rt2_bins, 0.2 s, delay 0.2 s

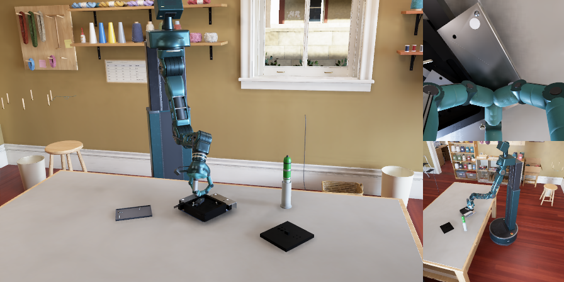R 530 16 805, 0 1 -100, -84 54 0, 0, tips 0 -8 136, 7 4 135, -6 3 136. Base. Camera 2050 -327 1548, -92 24 -30, 26 96 -3

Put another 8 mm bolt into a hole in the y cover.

0 128 128 130 128 128 128 255 128 128 128 128 128 128 128 128 128 128 128 128
